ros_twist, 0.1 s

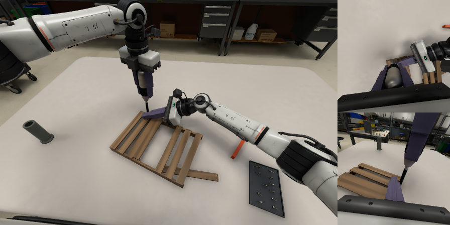R 530 155 46, 5 89 -45, 100 -6 1, 0. L 559 148 159, 1 0 -100, -40 -92 0, 36. Base. Head 6 48. Camera 148 8 509, 66 7 -74, 11 -99 0

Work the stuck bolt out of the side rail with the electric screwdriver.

right_twist: {linear: {x: 0.000, y: 0.000, z: 0.000}, angular: {x: 0.00, y: 0.00, z: 0.00}}
right_gripper: {position: 0.000}
left_twist: {linear: {x: 0.000, y: 0.000, z: 0.000}, angular: {x: 0.00, y: 0.00, z: 0.00}}
left_gripper: {position: 0.000}
cmd_vel: {linear: {x: 0.000, y: 0.000}, angular: {z: 0.00}}
head: {pan: 0.00, tilt: 0.00}
